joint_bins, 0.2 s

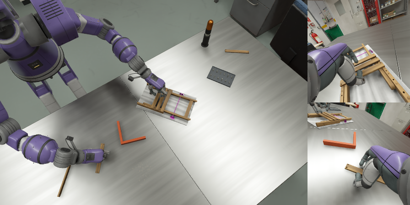R joints 60 14 -50 69 65 -56 -17, 498 46 7, -27 20 -94, 62 78 -1, 15, tips 17 26 106, 17 68 108, 6 44 74, -10 40 66. L joints -3 38 19 107 19 -40 45, 417 461 49, 32 -6 -94, -80 -54 -24, 15, tips 17 -25 106, 17 -68 107, 6 -44 74, -10 -40 66. Torso joints 454. Base. Camera 896 149 1100, -39 23 -89, 55 83 -3

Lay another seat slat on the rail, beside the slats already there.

127 127 128 124 129 130 124 40 128 128 128 128 128 128 128 128 128 128 128 128 128 128 128 128 128 128 128 41 128 128 128 128 128 128 128 128 128 128 128 128 128 128 128 128
